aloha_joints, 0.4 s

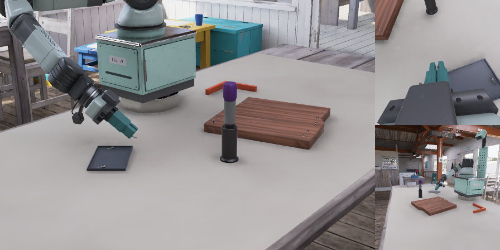R joints 123 87 56 117 -44 26 -79, 249 -322 58, 68 36 -64, 47 -88 0, 6. Camera 1287 -1266 583, -62 70 -34, 75 66 -1
[2.146, 1.526, 0.982, 2.050, -0.761, 0.456, -1.372, 0.06]

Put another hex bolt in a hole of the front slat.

[1.656, 1.140, 0.719, 2.268, -0.734, -0.039, -0.993, 0.00]
